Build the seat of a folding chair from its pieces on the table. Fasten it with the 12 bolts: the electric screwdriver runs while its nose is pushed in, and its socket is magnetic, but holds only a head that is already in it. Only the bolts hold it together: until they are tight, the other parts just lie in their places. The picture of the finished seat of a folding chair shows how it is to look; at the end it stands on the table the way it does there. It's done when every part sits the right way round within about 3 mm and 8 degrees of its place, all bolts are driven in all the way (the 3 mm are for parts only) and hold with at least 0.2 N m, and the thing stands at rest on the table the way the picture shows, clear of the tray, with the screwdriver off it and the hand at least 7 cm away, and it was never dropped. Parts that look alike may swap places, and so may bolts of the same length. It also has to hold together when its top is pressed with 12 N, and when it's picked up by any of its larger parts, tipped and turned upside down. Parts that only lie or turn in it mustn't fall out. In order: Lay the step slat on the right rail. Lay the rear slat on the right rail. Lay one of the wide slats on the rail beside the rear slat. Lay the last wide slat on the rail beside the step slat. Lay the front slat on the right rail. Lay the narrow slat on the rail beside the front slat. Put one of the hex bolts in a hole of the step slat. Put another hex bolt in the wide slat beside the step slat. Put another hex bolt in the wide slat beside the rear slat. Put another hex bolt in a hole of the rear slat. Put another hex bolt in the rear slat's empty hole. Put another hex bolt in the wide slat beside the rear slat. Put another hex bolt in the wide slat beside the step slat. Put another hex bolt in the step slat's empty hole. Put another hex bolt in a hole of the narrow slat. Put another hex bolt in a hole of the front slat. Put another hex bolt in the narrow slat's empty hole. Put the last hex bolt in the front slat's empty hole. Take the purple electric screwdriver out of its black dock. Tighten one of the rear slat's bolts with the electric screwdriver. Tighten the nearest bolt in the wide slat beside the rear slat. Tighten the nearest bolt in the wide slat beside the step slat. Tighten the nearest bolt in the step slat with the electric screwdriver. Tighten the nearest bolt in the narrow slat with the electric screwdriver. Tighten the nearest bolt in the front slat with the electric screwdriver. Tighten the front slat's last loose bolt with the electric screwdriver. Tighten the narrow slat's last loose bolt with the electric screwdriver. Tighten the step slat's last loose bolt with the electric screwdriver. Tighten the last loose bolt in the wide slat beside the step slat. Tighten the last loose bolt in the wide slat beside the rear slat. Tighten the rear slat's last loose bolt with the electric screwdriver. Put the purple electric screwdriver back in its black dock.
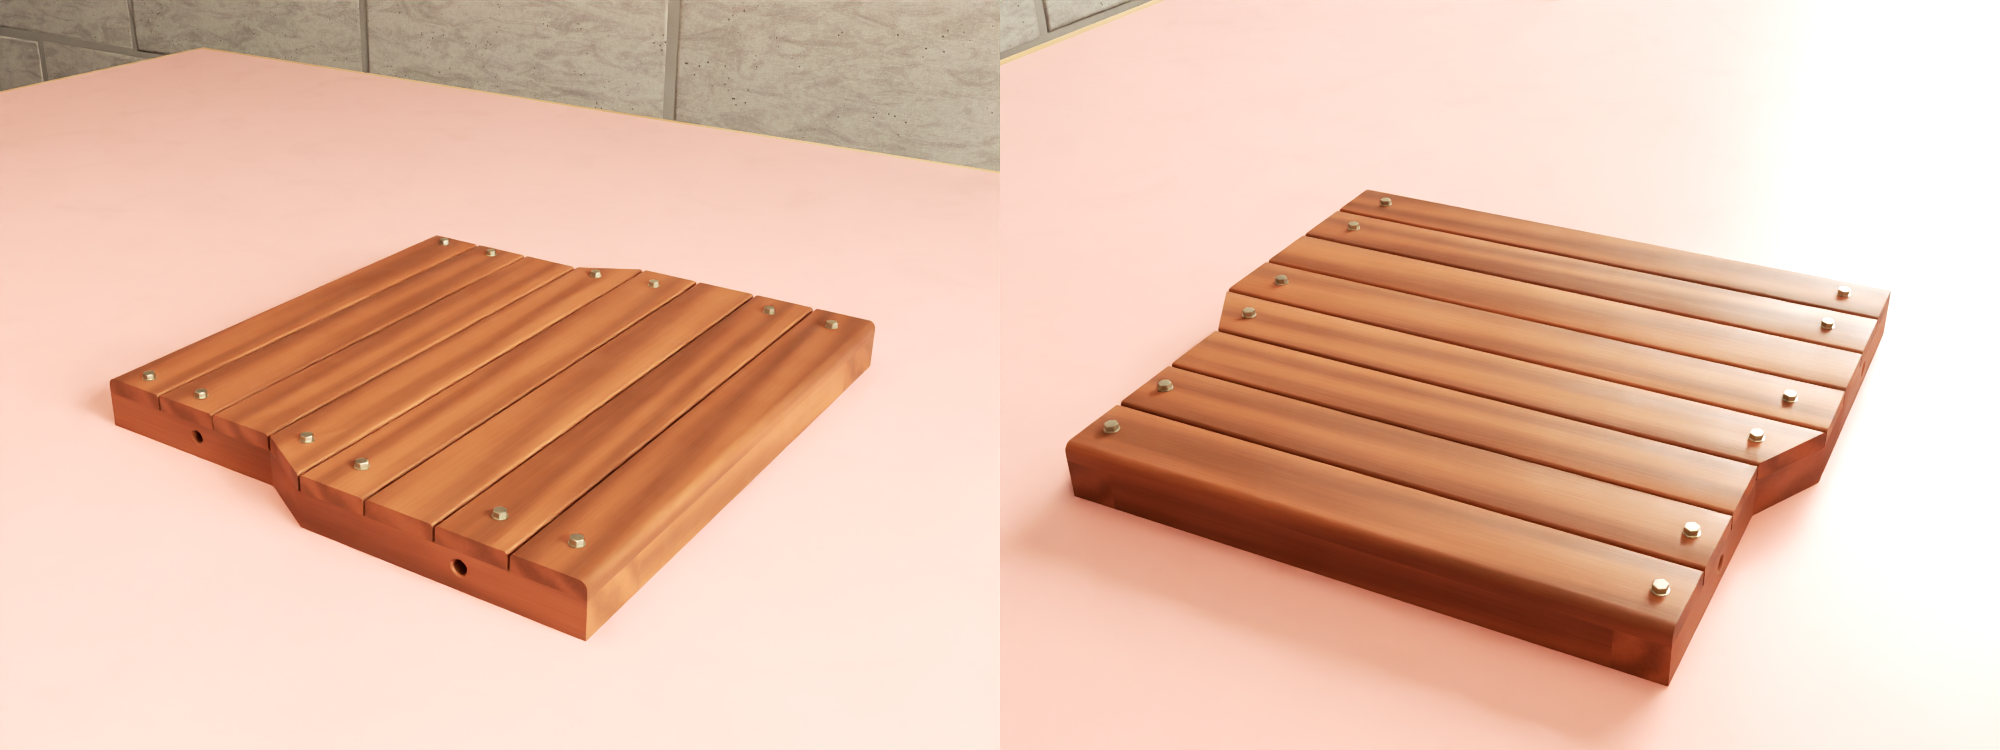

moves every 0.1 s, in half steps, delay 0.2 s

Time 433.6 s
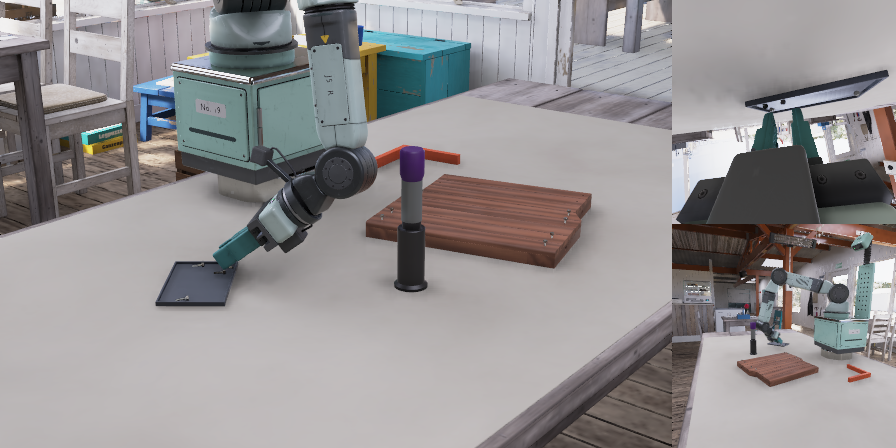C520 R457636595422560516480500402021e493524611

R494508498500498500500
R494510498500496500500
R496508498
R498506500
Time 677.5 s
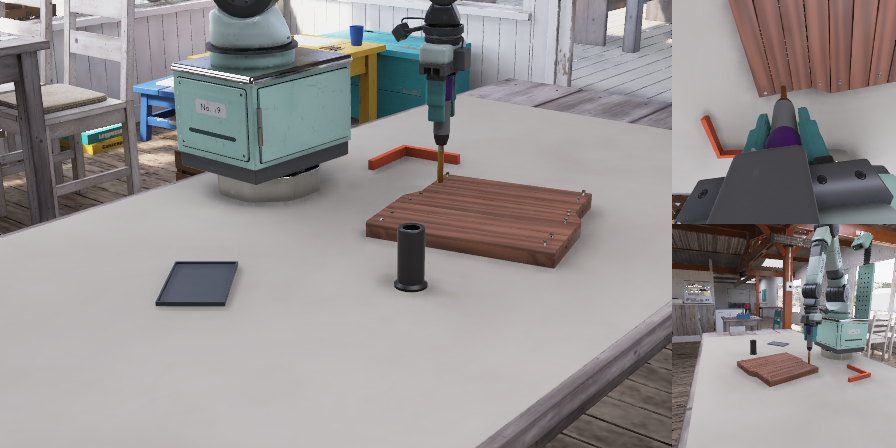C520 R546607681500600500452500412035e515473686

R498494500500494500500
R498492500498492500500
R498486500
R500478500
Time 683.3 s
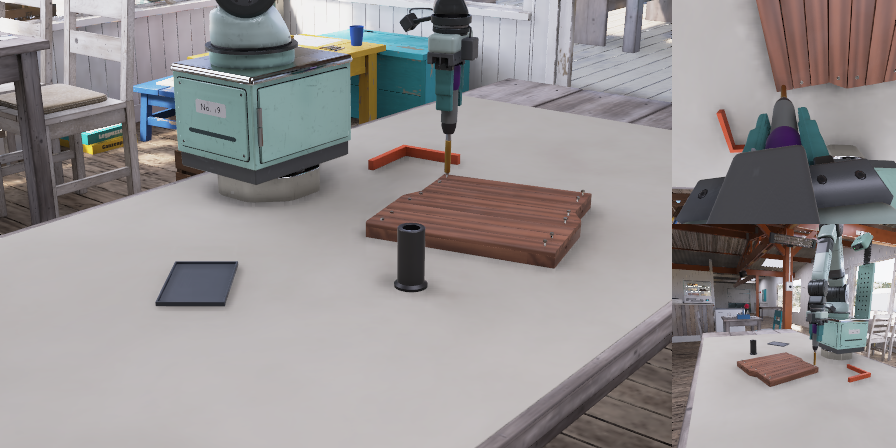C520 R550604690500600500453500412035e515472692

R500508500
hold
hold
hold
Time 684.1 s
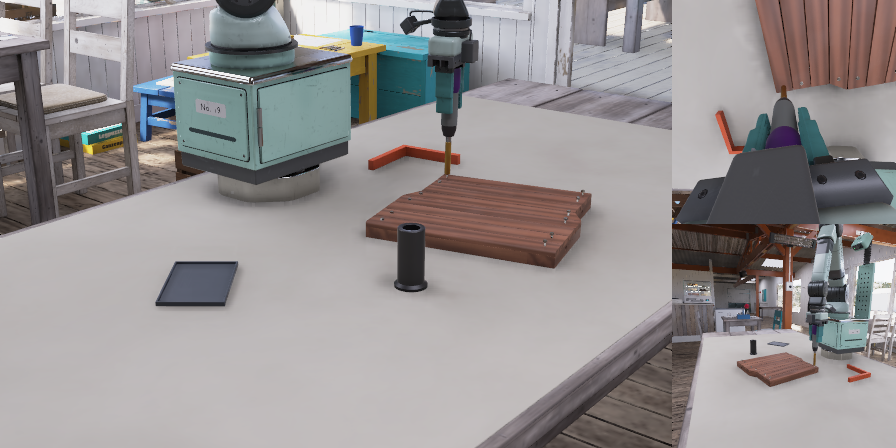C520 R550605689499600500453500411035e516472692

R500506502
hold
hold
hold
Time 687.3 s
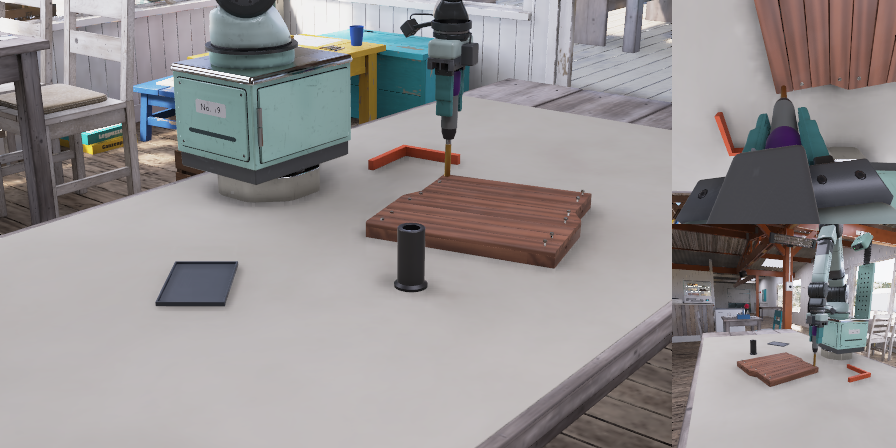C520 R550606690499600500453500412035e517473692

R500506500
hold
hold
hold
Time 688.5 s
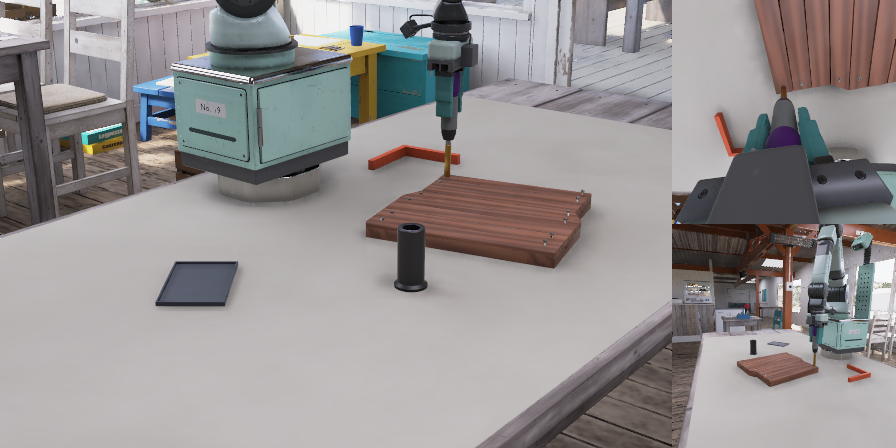C520 R550607690500600500453500412035e517473692

R500506500
hold
hold
hold
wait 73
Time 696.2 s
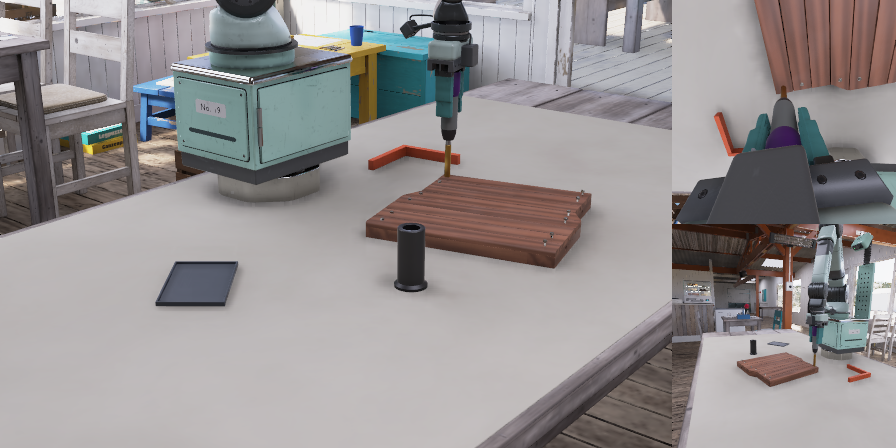C520 R550607690500600500453500412035e517474692

hold
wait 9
R498502500500498500500
R498496500500496500500
R498492498500494500500
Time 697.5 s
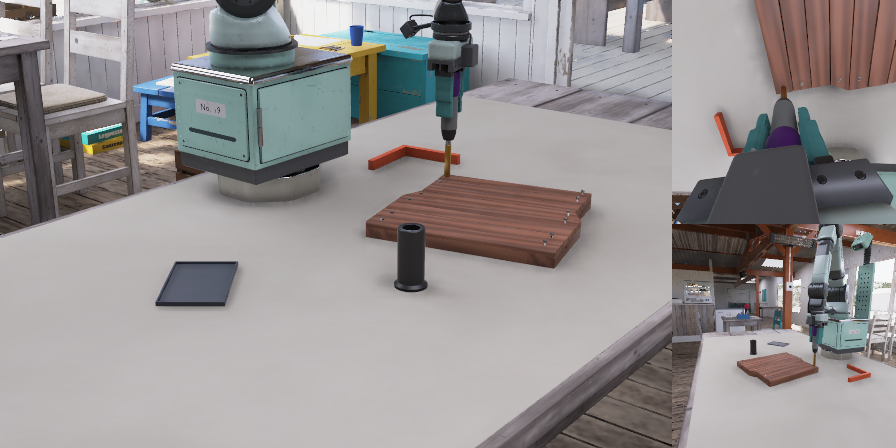C520 R550607690500600500453500412035e517474692

R500492498500494500500
R500486500500496500500
R500478500
R500482500
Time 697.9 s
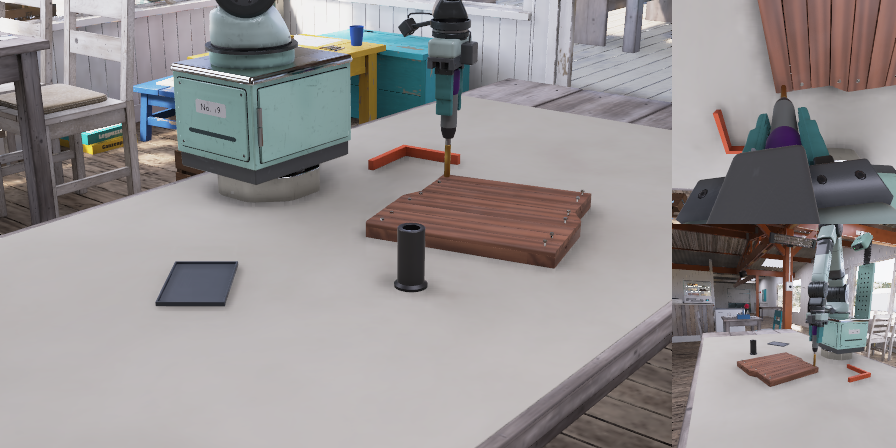C520 R550606689500600500456500410035e516473691

hold
hold
hold
hold
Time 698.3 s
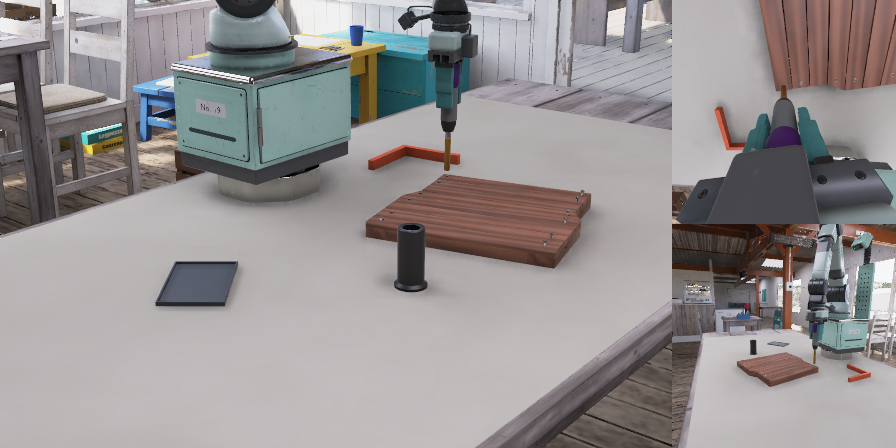C520 R550603689500600500457500410035e514471692

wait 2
R508496497
R518494493
R539490485
R561486478
R580480468500502500500
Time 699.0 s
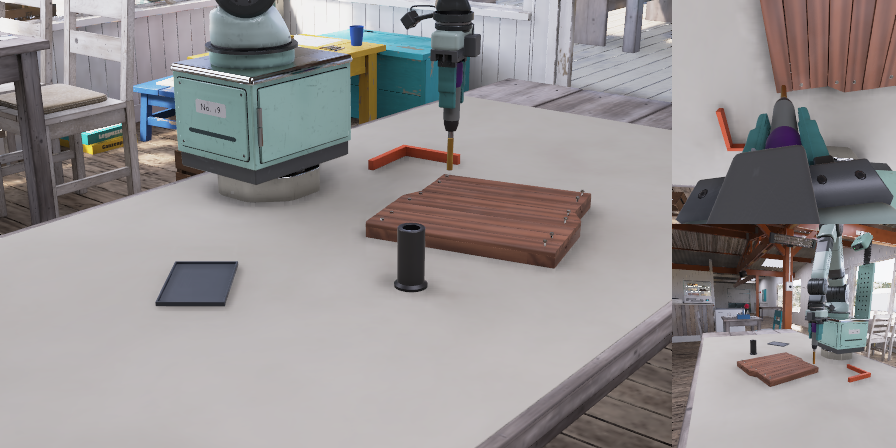C520 R551603689500600500457500410035e514471691

R591478459
R597478457500502498500
R597482455500502498500
R597486453500502498500
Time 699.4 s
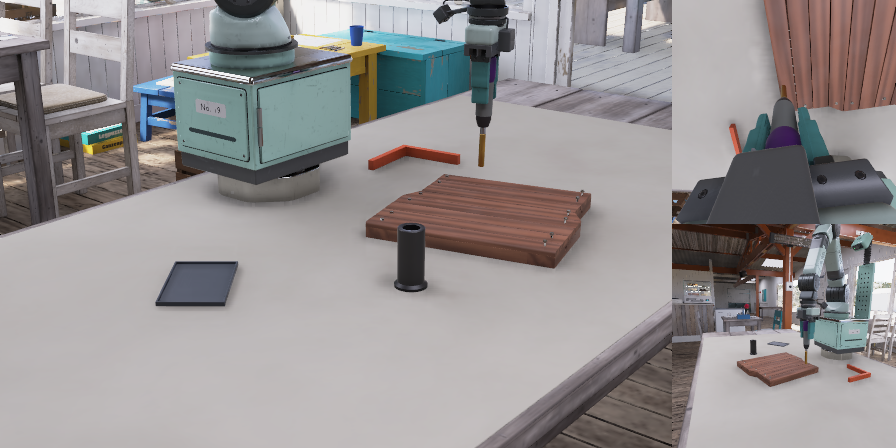C520 R567599683499600500457500410035e519475688

R591490449
R590494445500502498500
R588498443
R577504450500502500500
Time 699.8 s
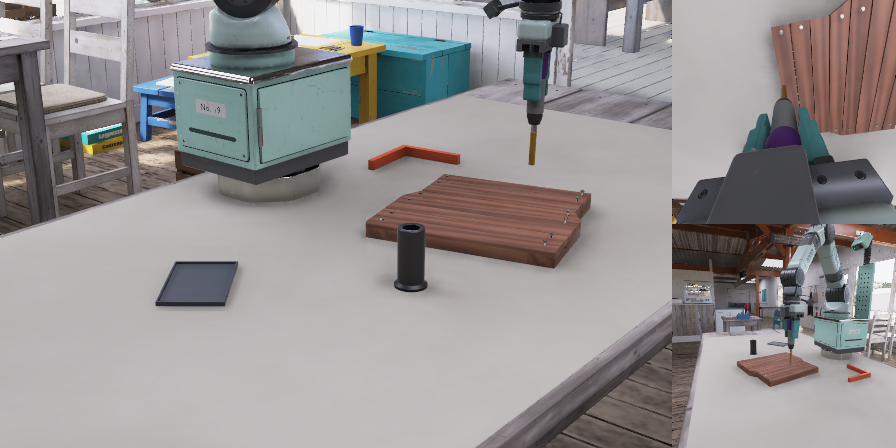C520 R585596674500600500455500410035e527483683

R563508457
R544510471500502498500
R525508482
R510504493
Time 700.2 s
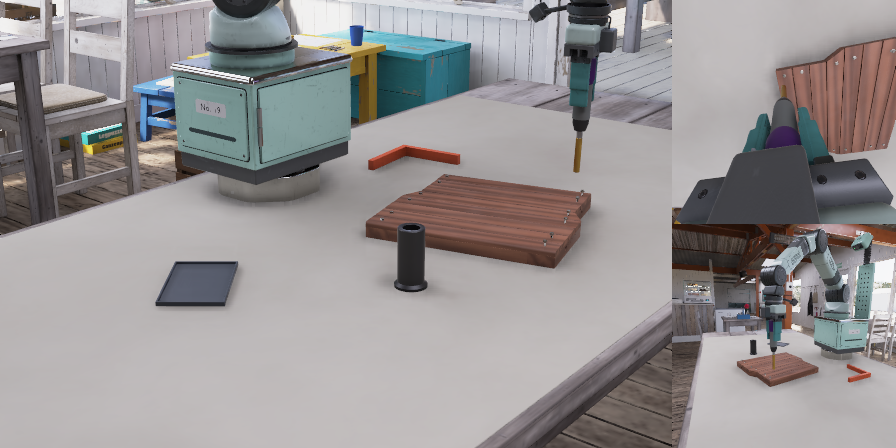C520 R604597662499600500454500411035e536495678

hold
hold
R500498500
hold
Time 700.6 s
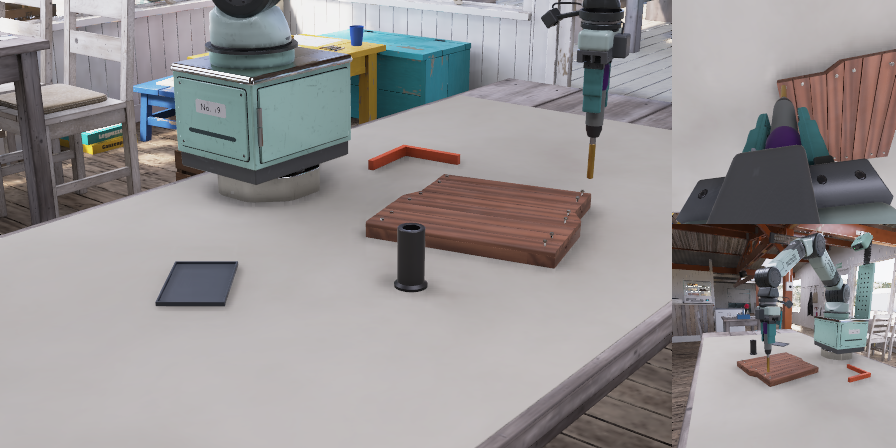C520 R607598660500600500454501411035e538498676

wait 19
R498504502
R490514505498500500500
R486520505
R488516505
R492510503
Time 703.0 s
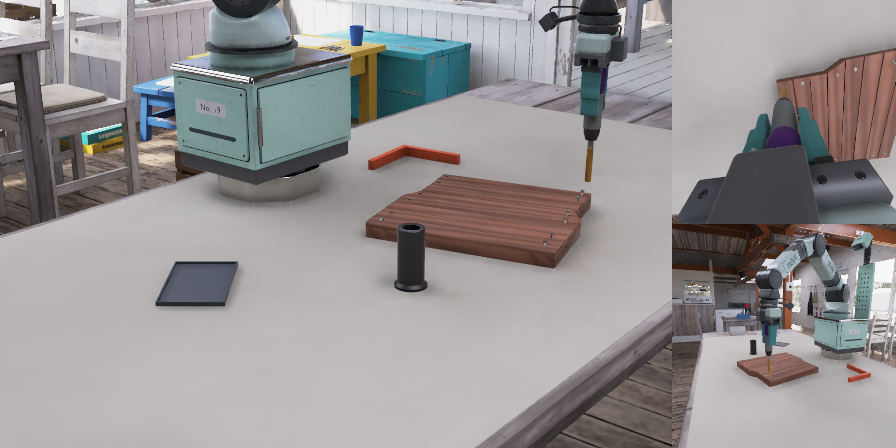C520 R605601661500600500454500411035e538498677

R496504500
hold
R500500498
R500500500
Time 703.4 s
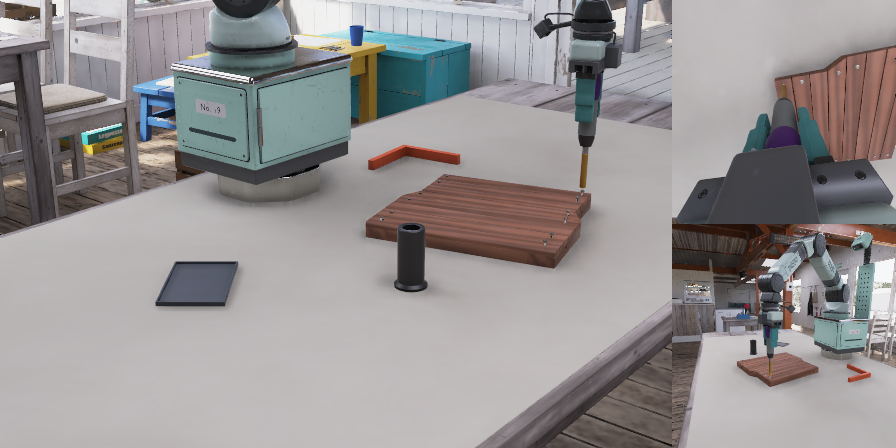C520 R604603661500600500454500411035e538498677

hold
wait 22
R500502500
R500506500
R500510500
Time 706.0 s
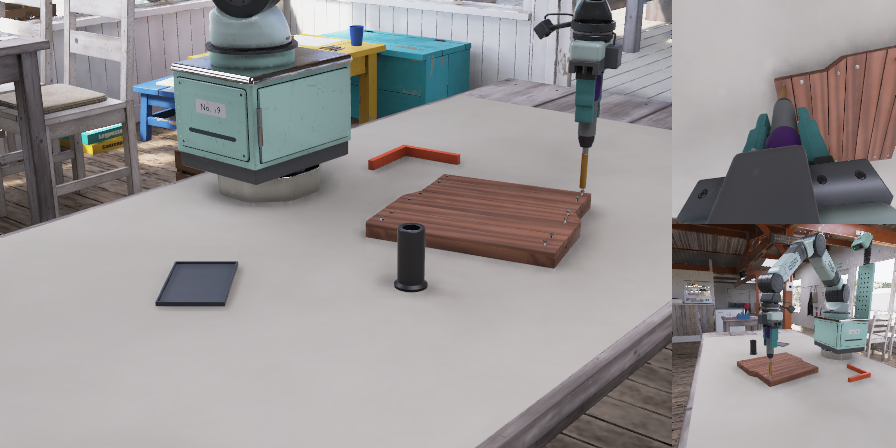C520 R604603661500600500454500411035e538498677

R500510500
R498510500
R498510500
R498510500
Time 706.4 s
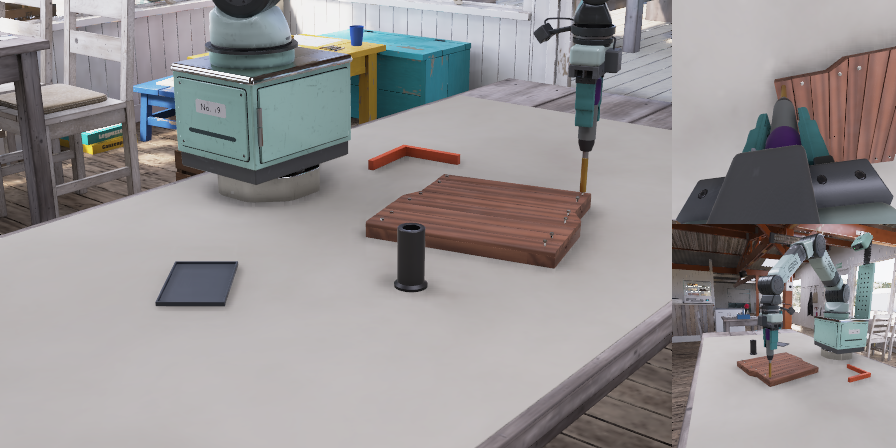C520 R604605661501600500454500411035e539499677

hold
hold
hold
R498508500
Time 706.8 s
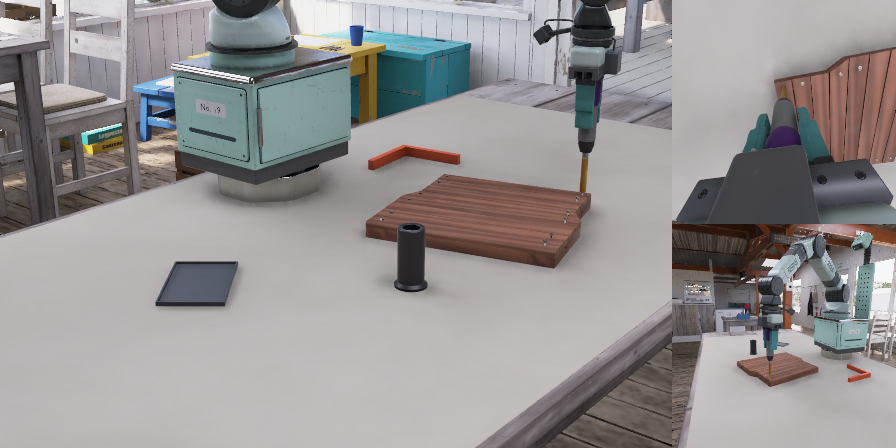C520 R604605661501600500454500411035e539499677

hold
R498510500
hold
hold
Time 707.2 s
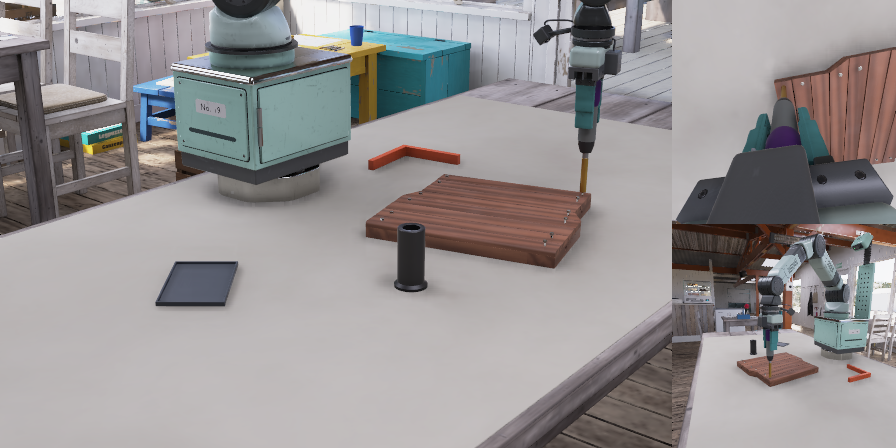C520 R604605661501600500454500411035e539500677

hold
hold
hold
hold
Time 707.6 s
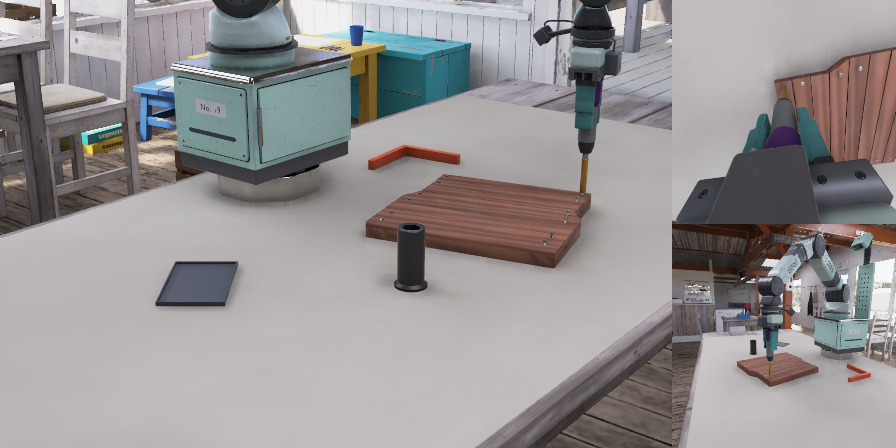C520 R604606661501600500454500411035e539500677

R498508500
hold
hold
R498508500
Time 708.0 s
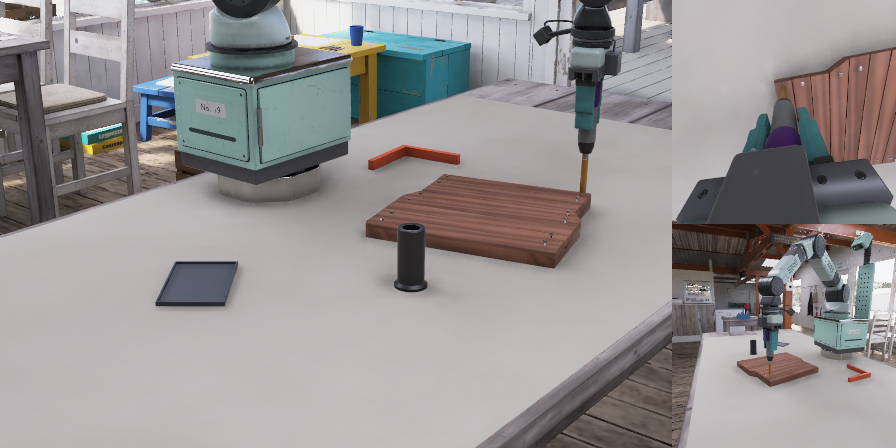C520 R604606661501600500454500411035e539500677

hold
hold
R498510500
hold
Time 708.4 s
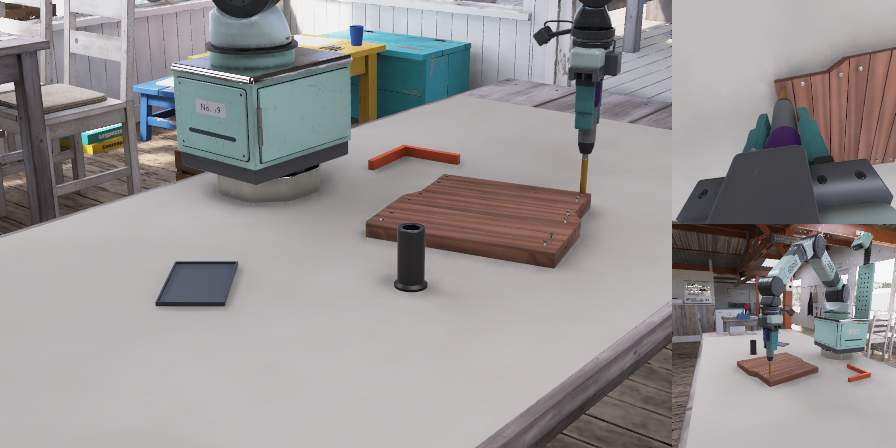C520 R604606661501600500454500411035e539500677

hold
hold
hold
R498510500
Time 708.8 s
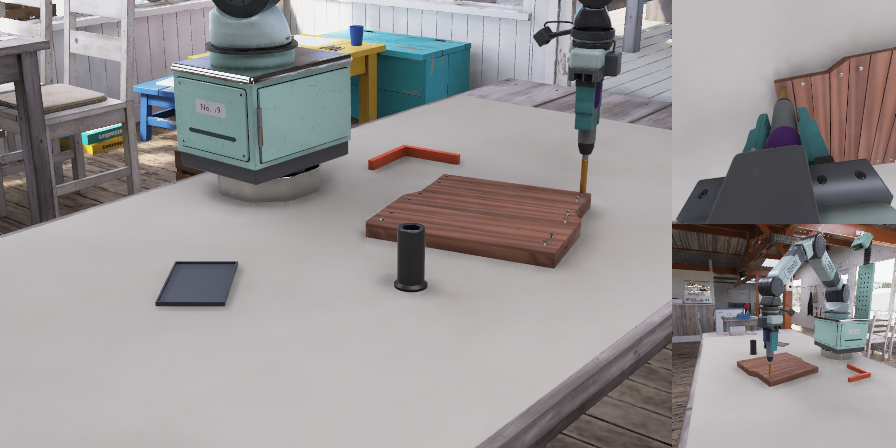C520 R604606661501600500454500411035e539500677

hold
hold
hold
hold
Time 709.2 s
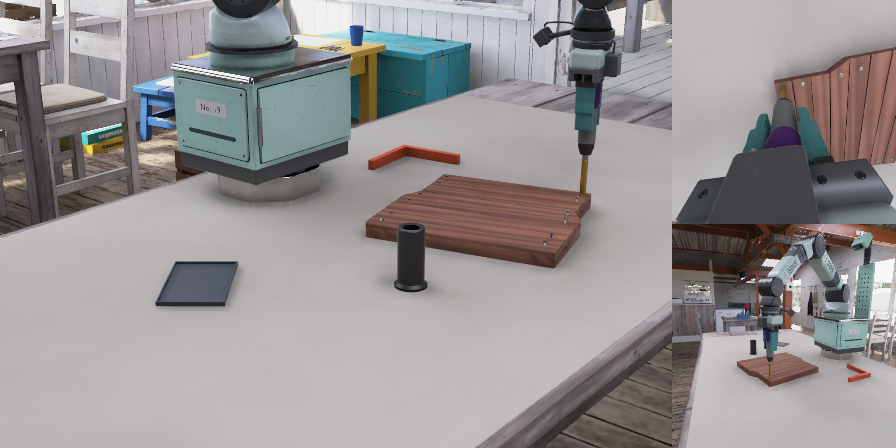C520 R604606661501600500454500411035e539500677

hold
R498510500
hold
hold
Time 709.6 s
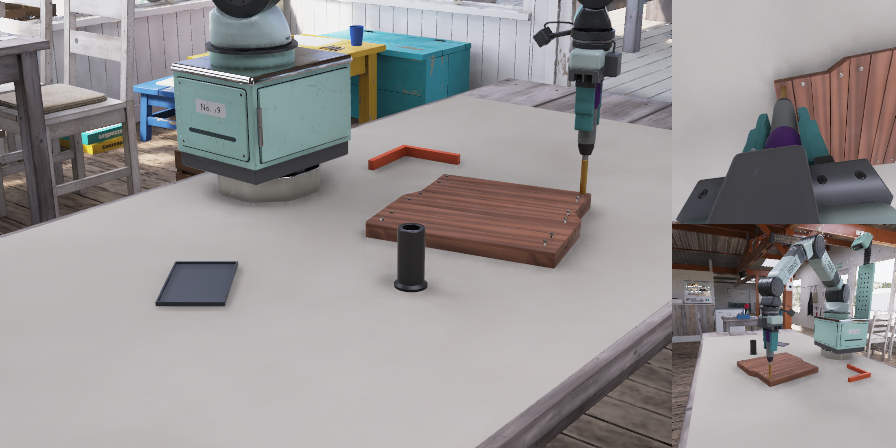C520 R604606661501600500454500411035e539500676

hold
hold
R498510500
hold
